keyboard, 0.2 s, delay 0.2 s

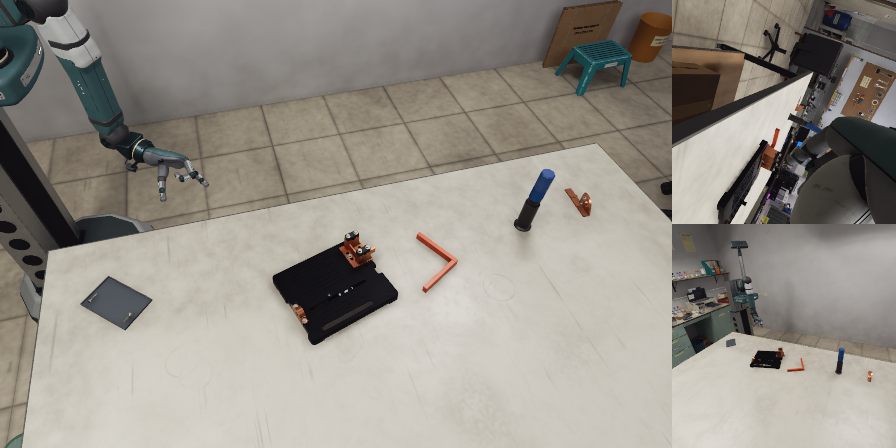R -402 928 902, 43 40 -81, 88 1 48, 71, tips 16 -12 123, 15 104 124, 6 44 74. Base. Camera 1047, 0 76 65, 100 0 0

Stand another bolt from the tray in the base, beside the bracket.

B -23 0 0.0
